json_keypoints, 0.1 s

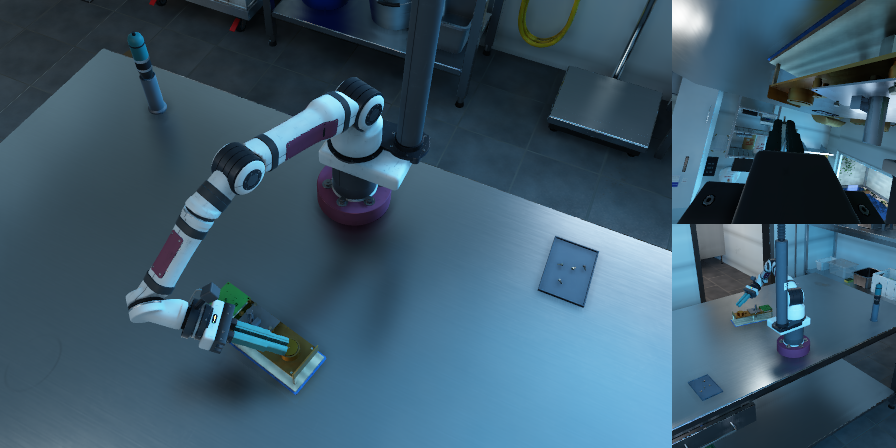R 438 58 105, -28 89 -36, -93 -35 -14, 6. Camera 804 348 1128, -52 -25 -82, -44 90 0
{"arm": {"points": [471.5, -48.7, 148.6, 450.3, 62.5, 106.6, 426.1, 53.4, 103.1]}}

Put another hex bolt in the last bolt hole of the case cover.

{"arm": {"points": [463.6, -91.2, 135.8, 448.4, 22.7, 99.9, 428.9, 18.1, 98.9]}}
